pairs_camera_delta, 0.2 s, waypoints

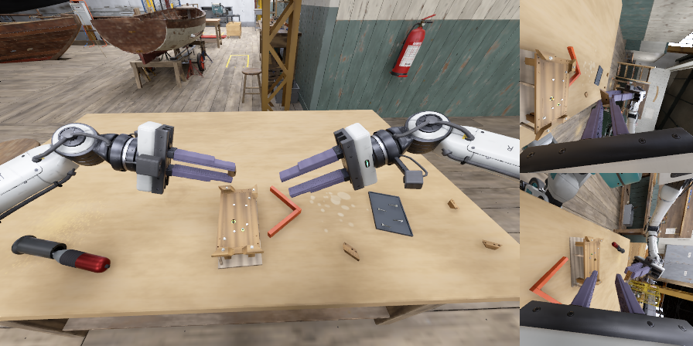R 67 24 408, -89 37 28, -46 -69 -56, 42. L -68 -2 394, 95 18 25, 27 -89 -37, 16. Base. Camera 1252, 0 -73 -68

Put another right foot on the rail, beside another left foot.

R: position x=+18 y=+17 z=+6 rotation rx=+5.3 ry=+2.5 rz=-7.2 | L: position x=-4 y=+7 z=+15 rotation rx=+1.3 ry=-5.8 rz=+6.9 grip=-6 | base forward=+0 left=+0 turn_left=+0.0
